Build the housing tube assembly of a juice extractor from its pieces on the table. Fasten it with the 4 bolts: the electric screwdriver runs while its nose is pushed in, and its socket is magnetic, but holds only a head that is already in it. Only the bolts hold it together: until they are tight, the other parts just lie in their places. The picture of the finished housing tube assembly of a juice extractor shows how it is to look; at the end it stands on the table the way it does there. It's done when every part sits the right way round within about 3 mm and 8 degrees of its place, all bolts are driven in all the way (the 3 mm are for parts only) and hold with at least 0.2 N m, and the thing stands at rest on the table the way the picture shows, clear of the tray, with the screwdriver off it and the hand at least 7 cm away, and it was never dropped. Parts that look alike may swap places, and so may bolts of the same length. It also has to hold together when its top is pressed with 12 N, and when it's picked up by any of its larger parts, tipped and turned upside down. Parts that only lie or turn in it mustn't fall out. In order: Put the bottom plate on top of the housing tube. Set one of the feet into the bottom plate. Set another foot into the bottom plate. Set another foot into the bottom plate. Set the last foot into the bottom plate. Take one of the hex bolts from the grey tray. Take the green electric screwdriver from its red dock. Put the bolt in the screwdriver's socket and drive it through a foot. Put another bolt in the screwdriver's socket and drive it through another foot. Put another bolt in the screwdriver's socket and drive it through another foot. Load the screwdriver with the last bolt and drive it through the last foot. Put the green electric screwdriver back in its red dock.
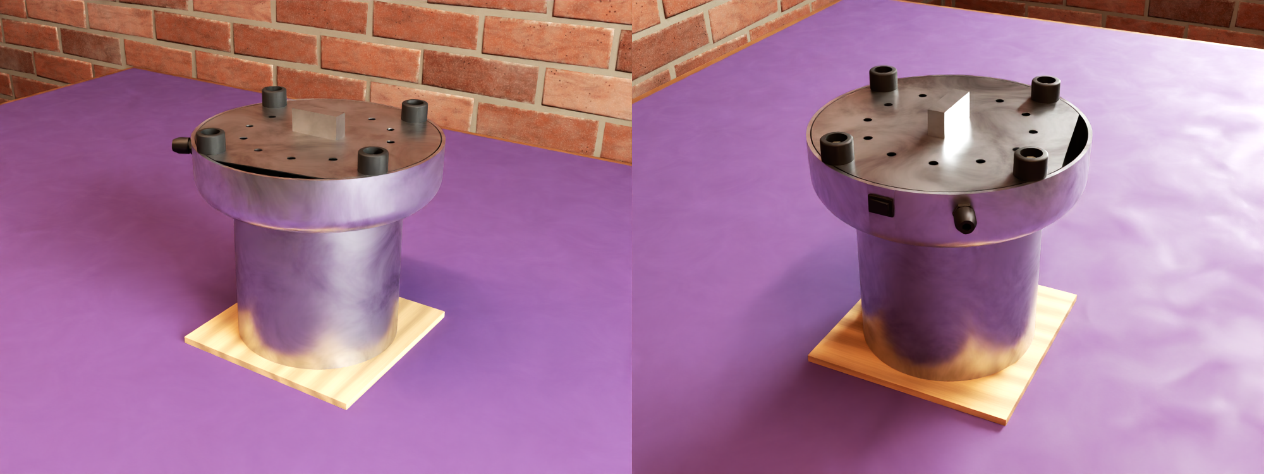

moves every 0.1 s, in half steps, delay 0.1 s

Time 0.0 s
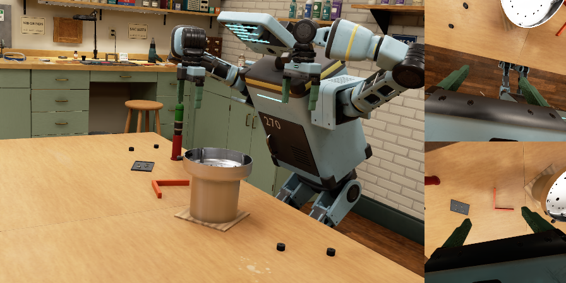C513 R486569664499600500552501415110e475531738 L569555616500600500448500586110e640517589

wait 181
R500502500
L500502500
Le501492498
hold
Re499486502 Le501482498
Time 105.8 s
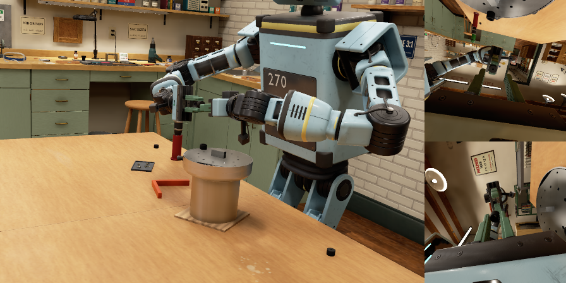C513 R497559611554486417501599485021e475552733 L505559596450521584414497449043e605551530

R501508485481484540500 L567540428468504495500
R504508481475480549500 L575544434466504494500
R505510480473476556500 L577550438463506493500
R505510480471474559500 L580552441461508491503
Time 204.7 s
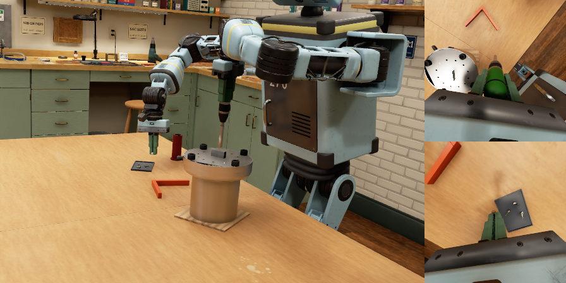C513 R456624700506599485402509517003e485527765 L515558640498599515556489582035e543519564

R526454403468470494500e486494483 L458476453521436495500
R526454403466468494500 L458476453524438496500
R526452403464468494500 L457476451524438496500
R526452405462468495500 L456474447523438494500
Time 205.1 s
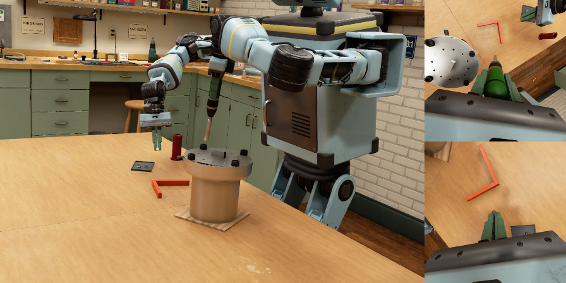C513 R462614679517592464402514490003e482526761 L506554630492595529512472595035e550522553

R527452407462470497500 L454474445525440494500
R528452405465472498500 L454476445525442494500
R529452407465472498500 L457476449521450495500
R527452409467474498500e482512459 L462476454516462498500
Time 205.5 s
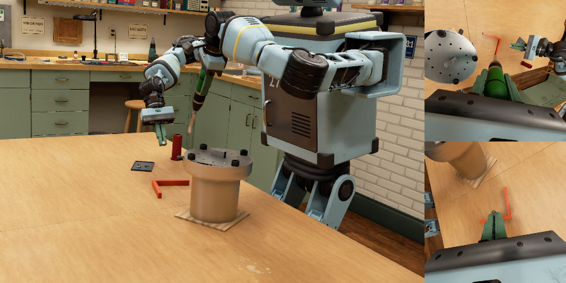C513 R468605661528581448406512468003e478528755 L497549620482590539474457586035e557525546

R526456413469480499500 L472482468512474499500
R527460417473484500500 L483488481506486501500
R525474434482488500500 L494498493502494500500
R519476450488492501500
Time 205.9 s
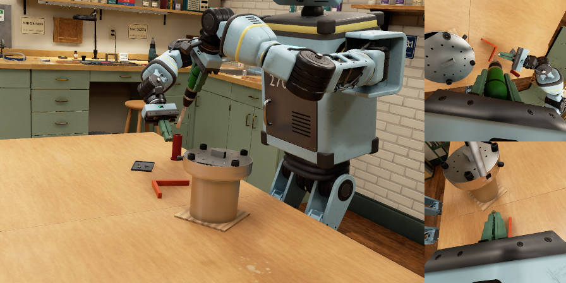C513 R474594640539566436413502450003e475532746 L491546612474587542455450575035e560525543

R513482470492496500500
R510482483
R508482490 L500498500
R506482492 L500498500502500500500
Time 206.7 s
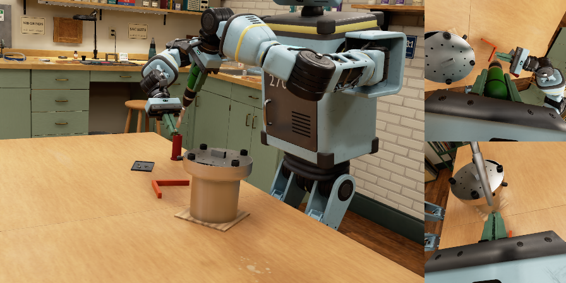C513 R478587632540563434415500448003e473531741 L490546612475587543455450574035e560525543

hold
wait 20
R500500500500498500504
R501498498
R504494493500500500500
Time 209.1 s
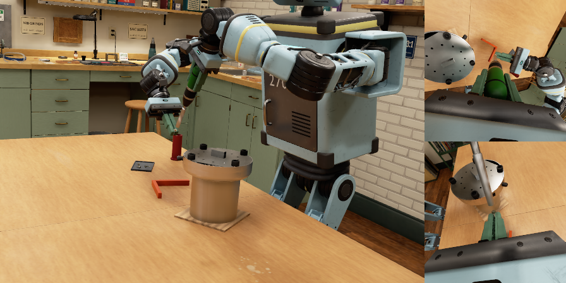C513 R478587632541563434415500447003e473531741 L490546612474587543455450574035e560525543

R504490493
R505492495
R503492497
R503492497
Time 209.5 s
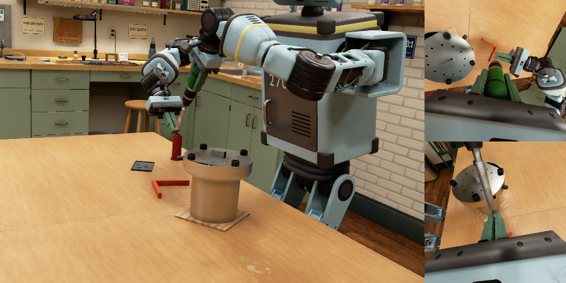C513 R479586631541563434415500447003e472531740 L490546612474587543455450574035e560525543

R501492498
R501494498
R503492495e497490495
R503492495
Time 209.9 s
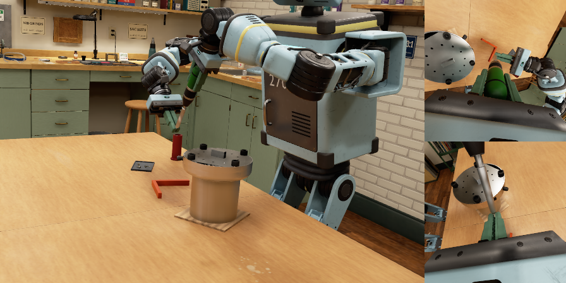C513 R479584631541563434415500447003e472530740 L490546612474587543455450574035e560525543

R503490495
R503490495
R504488493
R504486493
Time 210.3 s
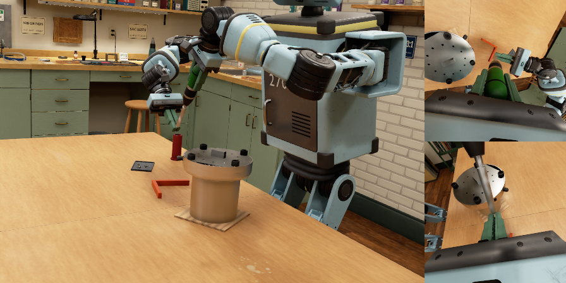C513 R479583630541564435415500447003e472528739 L491545612475587543455450574035e560524543

R504488493
hold
R501496498
R500500500
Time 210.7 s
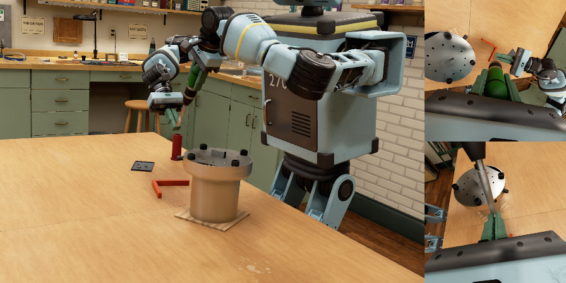C513 R480582629540564435415500447003e471528739 L491545612475587543455450574035e561524543

R500502502
R500502502
R500502502
hold
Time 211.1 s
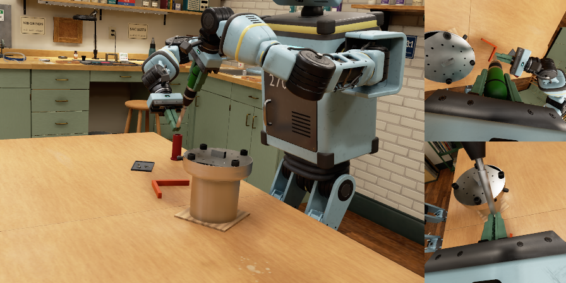C513 R480583630541563434415500447003e472529739 L491545612475587543455450574035e560525543

hold
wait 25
R500500500500500500514
R500500500500500500508
hold
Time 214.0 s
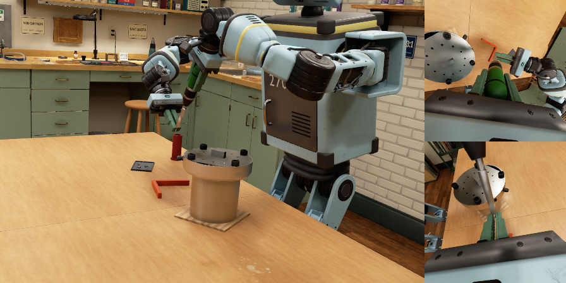C513 R480583630541563434415500447013e472529740 L490546612475587543455450574035e560525543

hold
hold
R497496505
R493488512
R486480526502502500500
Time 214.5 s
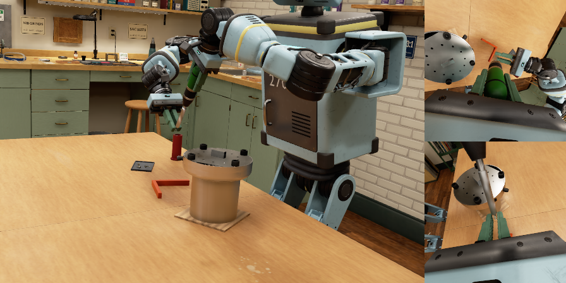C513 R479583630541563434415500447011e472529740 L490546612475587543455450574035e560525543

R477476543504502501500
R468488563509506502500 L503492497
R460506580513508503500 L505484495
R456520591518512506500 L512476499492500494500
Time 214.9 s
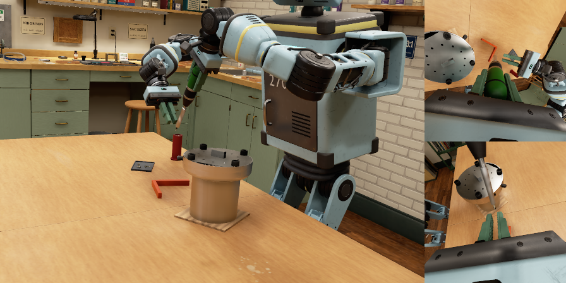C513 R475579637539565435414500448011e474526747 L490546612475587543455450574035e561525543

R455530595522514507500e527482551 L522470507484498483500
R458538597524516506500 L530466522471492474500
R458544597526516506500 L536470530459488467500
R459548594530516505500 L535478535456484470500e451418568
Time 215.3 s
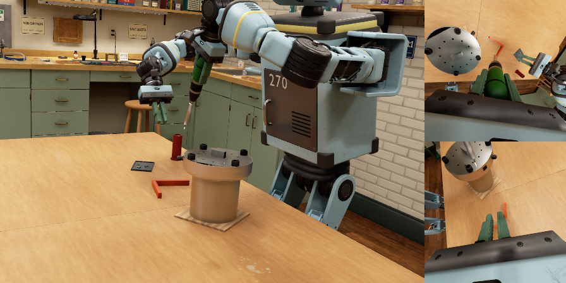C513 R465585659529577443409504459011e480523759 L495540613484594531448465578035e556516547

R458550590531518507500 L528488532462484478500e468420561
R460552588531520509500 L517502519474488488500
R462552588533520508500 L508510506486494495500
R464562589534518506500 L504520501
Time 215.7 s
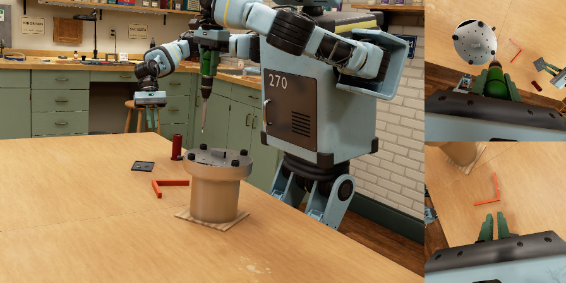C513 R455596679518589458404506473011e485522765 L501537620499600503436497577035e548500560

R462562588533518508500 L502518500
R464564587531518509500 L500516500500500500500
R467564584529518507500e497504497 L500516500
R469570577529516507500 L499514502e500500500
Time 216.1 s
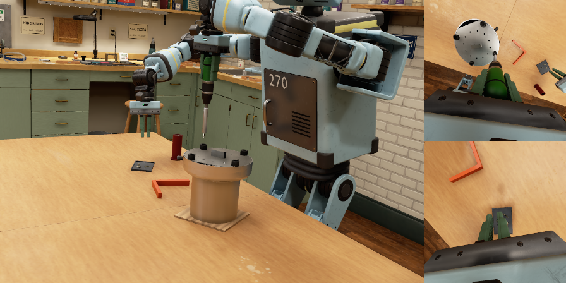C513 R447609698508597479401505488011e486524766 L501542620500600501435500576035e548502560

R471572569527514508500 L498510500
R480570552520510505500 L500502500
R488566534515508504500
R494550518 L500498500
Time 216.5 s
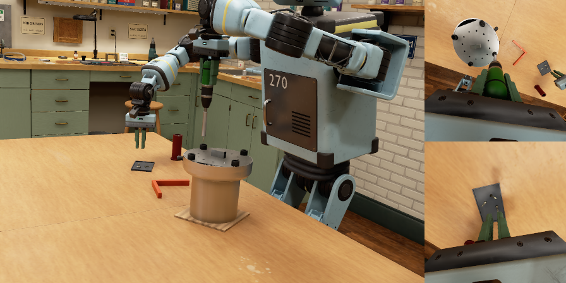C513 R441625713502600496400502499011e483527763 L501544620500600501435500576035e548503560

R498530507
R498514500500500502500
hold
hold
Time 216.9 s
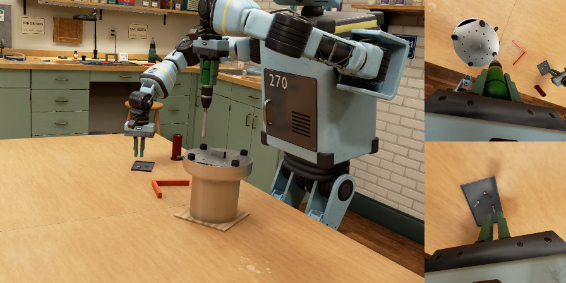C513 R440633715501600500400501501011e482530760 L501544620500600501435500576035e548503560

R502500500
hold
hold
hold
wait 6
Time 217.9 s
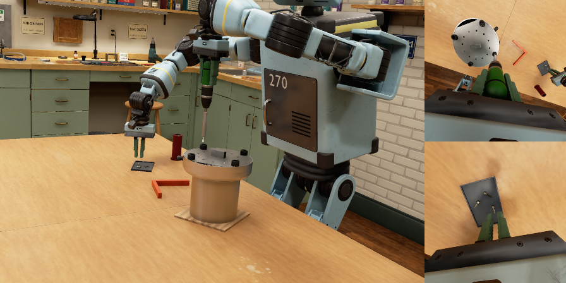C513 R440633715500600500400500501011e482530760 L501544620500600501435500576035e548503560

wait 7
L501500498
L503502495
L503506495
L501508498
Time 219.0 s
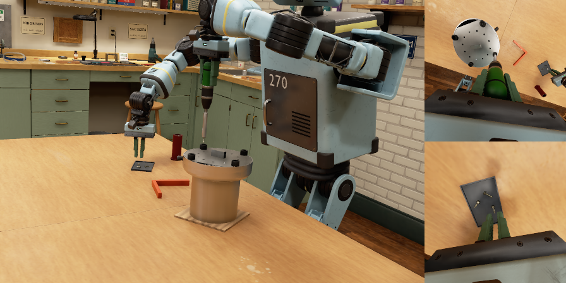C513 R440633715500600500400500501011e482530760 L501545619500600501435500576035e548503559

L500508500
L500506502
L500506502
L502506500
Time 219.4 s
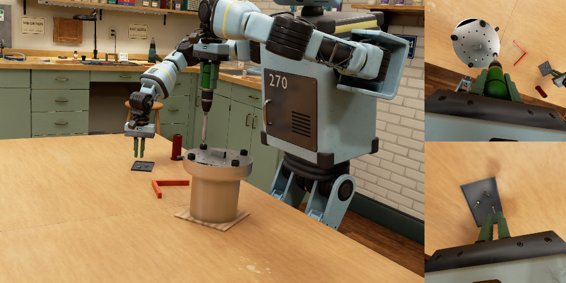C513 R440633715500600500400500501011e482530760 L501547619500600501435500576035e548504559

L502504500
L500502500
L498502500
L499504502
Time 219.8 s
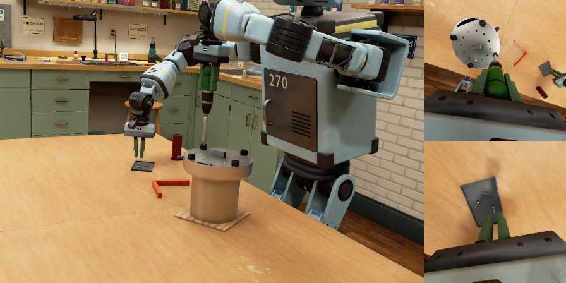C513 R440633715500600500400500501011e482530760 L502548619500600501435499576035e548505558

hold
L500502502
hold
L500502500
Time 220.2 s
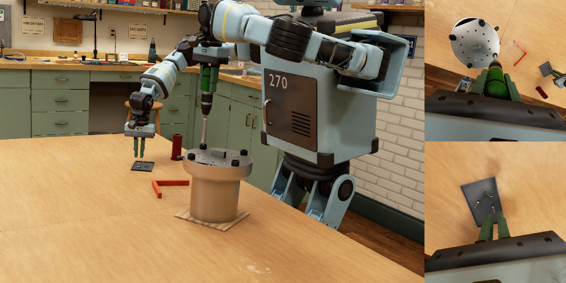C513 R440633715500600500400500501011e482530760 L501549620500600501435500576035e548506559

hold
L500502500
hold
L500500500
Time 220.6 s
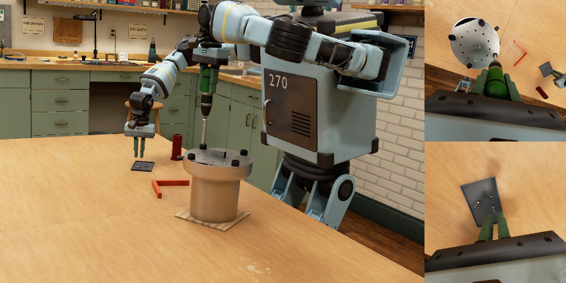C513 R440633715500600500400500501011e482530760 L501550620500600501435500576035e548506559

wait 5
L500500500
L500504500
L500508500
L500510500
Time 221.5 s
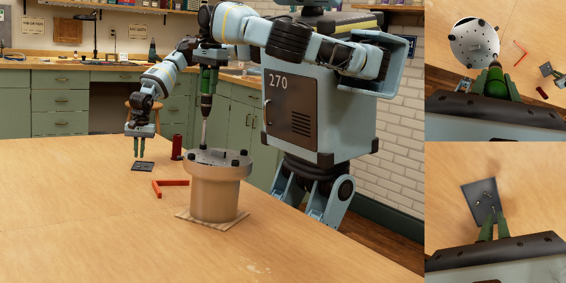C513 R440633715500600500400500501011e482530760 L501551620500600501435500576035e548506559

L500510500
hold
hold
L500508500
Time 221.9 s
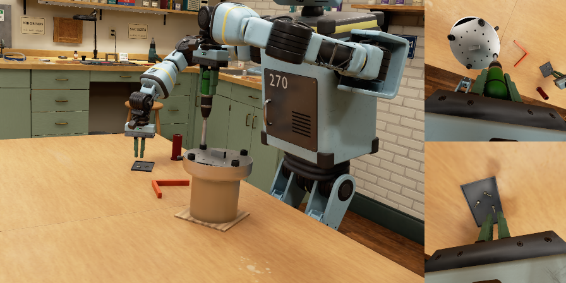C513 R440633715500600500400500501011e482530760 L501551620500600501435500576035e548507559

hold
hold
hold
L500508500
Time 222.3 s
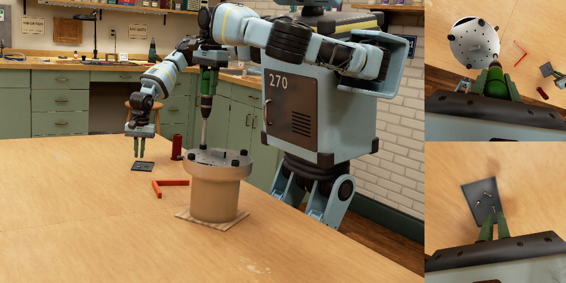C513 R441633715500600500400500501011e482530760 L501552620500600501435500576035e548507559

hold
hold
L500508500
hold
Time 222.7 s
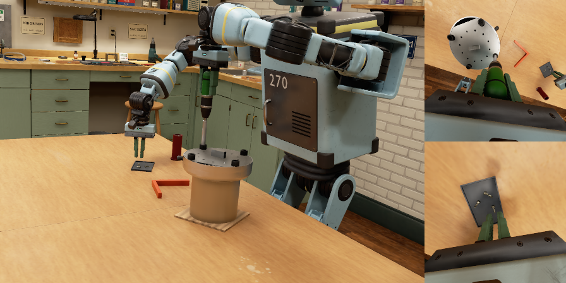C513 R441633715500600500400500501011e482530760 L501552620500600501435500576035e548507559

hold
hold
hold
Le494524501
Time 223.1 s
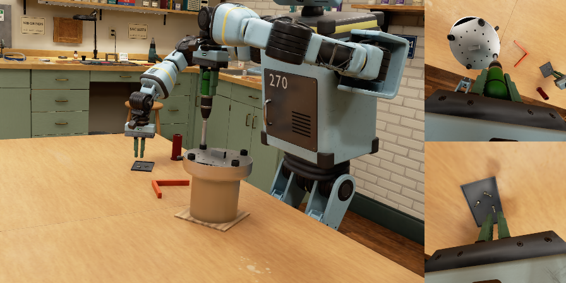C513 R440633715500600500400500501011e482530760 L501552620500600501435500576035e548507558

hold
L500508500
hold
L500508500
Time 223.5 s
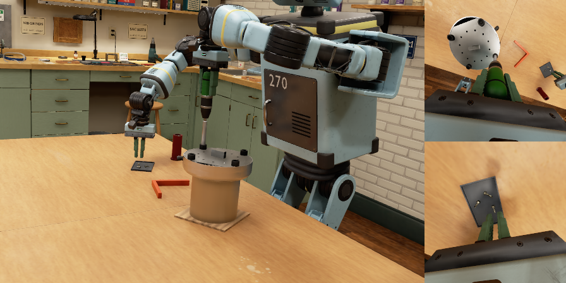C513 R440633715500600500400500501011e482530760 L501552620500600501435500576035e547510559

L500510500
hold
hold
hold
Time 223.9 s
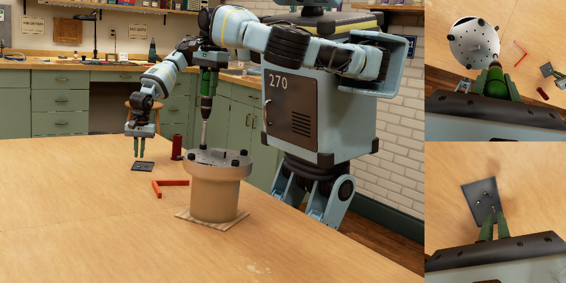C513 R440633715500600500400500501011e482530760 L501552620500600501435500576035e547510559

hold
L500508500
hold
L500510500
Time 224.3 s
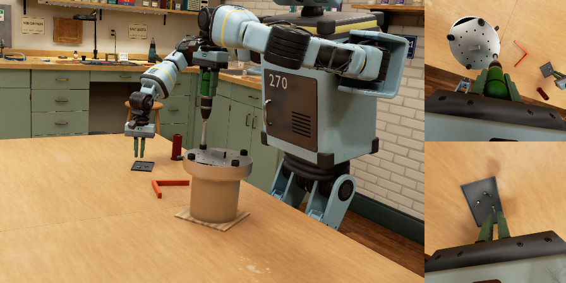C513 R440633715500600500400500501011e482530760 L501552620500600501435500576035e547510559

hold
hold
L500508500500500500500
hold
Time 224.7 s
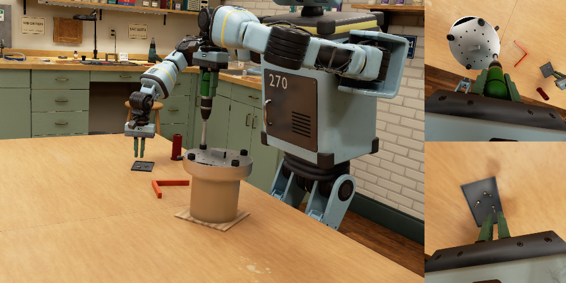C513 R440633715500600500400500501011e482530760 L501553620500600501435500576035e547510559

hold
hold
hold
L500510500
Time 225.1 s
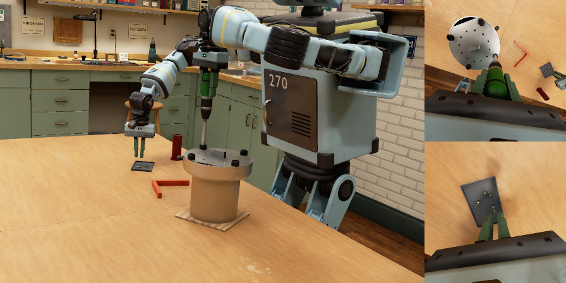C513 R440633715500600500400500501011e482530760 L501553620500600501435500576035e547510559

R500504500
R500508500
R502510500
R502510500
